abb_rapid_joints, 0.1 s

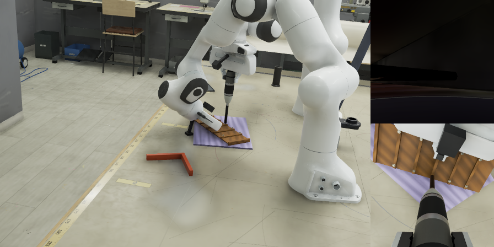R joints 47 0 -1 138 0 43 -13, 394 -5 215, 0 0 -100, 87 -50 0, 37. L joints 27 38 -2 117 57 68 24, 440 35 35, -60 -56 -57, 67 -74 0, 0. Camera 202 1715 701, 19 -91 -37, -97 -23 7
T_ROB_R: MoveAbsJ [47.3,-0.3,-0.5,137.9,-0.2,42.6,-13.1], vmax, fine, tool0;
T_ROB_R: g_MoveTo 36.6;
T_ROB_L: MoveAbsJ [27.4,37.8,-1.9,117.4,56.8,67.5,24.1], vmax, fine, tool0;
T_ROB_L: g_MoveTo 0.0;

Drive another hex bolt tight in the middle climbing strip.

T_ROB_R: MoveAbsJ [47.3,-0.1,-0.6,138.2,-0.3,42.1,-13.1], vmax, fine, tool0;
T_ROB_R: g_MoveTo 0.0;
T_ROB_L: MoveAbsJ [27.4,38.1,-1.9,117.4,56.8,67.3,24.0], vmax, fine, tool0;
T_ROB_L: g_MoveTo 0.3;
